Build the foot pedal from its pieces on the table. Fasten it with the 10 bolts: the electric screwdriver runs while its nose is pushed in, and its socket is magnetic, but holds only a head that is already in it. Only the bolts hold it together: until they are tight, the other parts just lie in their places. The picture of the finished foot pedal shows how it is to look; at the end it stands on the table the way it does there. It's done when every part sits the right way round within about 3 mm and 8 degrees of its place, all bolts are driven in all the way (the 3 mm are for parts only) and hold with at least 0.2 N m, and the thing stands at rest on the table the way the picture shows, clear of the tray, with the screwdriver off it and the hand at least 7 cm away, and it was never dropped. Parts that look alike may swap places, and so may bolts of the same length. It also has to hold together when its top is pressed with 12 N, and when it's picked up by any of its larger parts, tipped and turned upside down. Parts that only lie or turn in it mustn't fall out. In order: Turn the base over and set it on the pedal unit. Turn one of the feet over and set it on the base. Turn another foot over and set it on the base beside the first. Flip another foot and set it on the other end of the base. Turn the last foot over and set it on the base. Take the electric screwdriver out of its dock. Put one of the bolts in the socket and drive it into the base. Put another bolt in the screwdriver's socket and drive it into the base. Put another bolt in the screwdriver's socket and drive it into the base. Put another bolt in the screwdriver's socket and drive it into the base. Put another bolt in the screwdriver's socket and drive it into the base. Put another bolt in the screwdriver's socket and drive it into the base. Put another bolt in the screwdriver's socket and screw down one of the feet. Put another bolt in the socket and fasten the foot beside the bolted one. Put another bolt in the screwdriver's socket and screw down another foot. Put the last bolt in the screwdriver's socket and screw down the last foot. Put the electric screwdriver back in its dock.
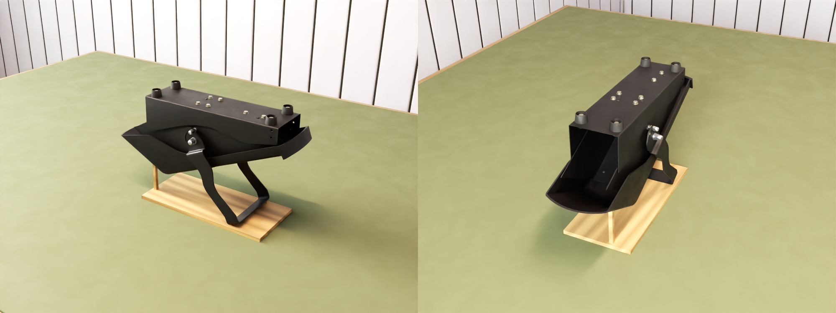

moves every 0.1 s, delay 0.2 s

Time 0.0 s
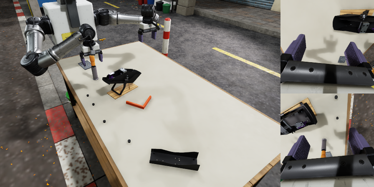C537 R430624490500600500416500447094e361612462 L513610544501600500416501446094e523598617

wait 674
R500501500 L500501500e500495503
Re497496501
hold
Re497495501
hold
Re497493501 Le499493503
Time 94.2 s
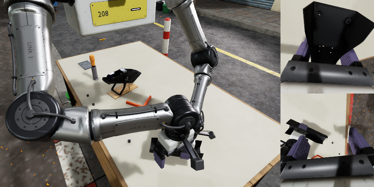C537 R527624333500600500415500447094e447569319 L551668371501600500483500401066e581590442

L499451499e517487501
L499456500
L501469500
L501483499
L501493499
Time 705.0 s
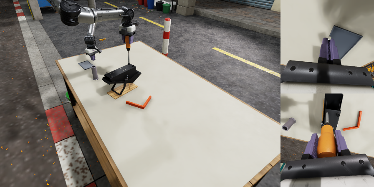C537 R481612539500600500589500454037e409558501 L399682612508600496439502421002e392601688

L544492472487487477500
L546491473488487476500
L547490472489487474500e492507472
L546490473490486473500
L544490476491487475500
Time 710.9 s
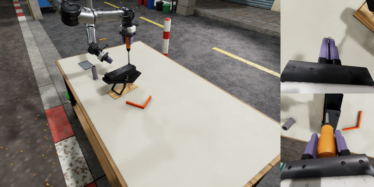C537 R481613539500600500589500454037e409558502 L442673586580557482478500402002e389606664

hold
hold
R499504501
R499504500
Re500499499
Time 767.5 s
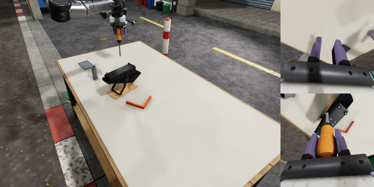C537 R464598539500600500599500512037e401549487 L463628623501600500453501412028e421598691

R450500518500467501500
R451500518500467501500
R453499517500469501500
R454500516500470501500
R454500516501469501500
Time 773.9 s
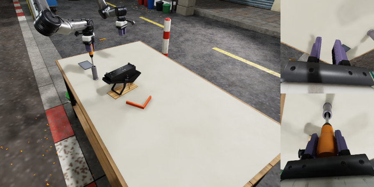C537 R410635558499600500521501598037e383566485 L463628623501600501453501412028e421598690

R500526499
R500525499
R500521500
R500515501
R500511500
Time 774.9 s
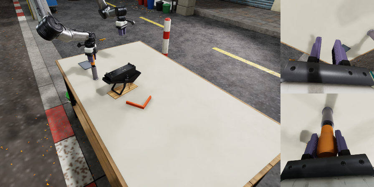C537 R410655558499600500521501598037e381574491 L463628623501600501453501412028e421598690

R500501500500500500529
hold
hold
hold
hold
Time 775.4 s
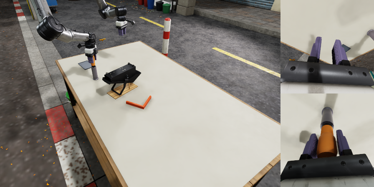C537 R410656558499600500521501598047e381575492 L463628623501600501453501412028e421598690

hold
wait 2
R500499500
R500497500
R500492500
R499485500
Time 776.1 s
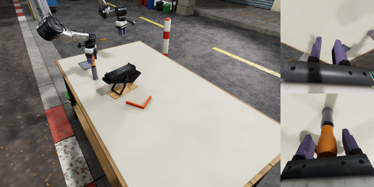C537 R410656558499600500521501598066e381575491 L463628623501600501453501412028e421598690

R499476500
R500466499
R502459499
R501457500
R500463501
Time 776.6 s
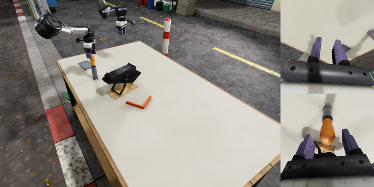C537 R410644558499600500521501598066e381571488 L463628623501600500453501412028e421598691

R500474500
R500486500
R500495500
R500499500
hold
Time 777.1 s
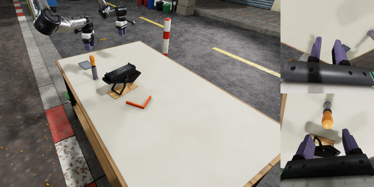C537 R410629558499600500521501598066e383564484 L463628623501600500453501412028e421598691

hold
hold
hold
hold
hold
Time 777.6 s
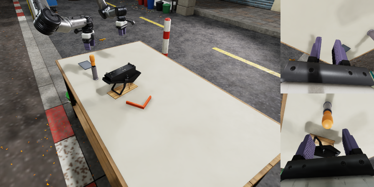C537 R410629558499600500521501598066e384564484 L463628623501600501453501412028e421598690

hold
hold
hold
hold
hold
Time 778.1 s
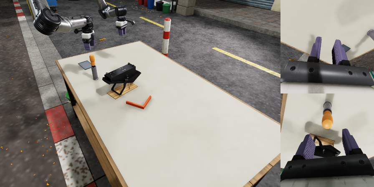C537 R410629558499600500521501598066e384564484 L463628623501600501453501412028e421598690

done
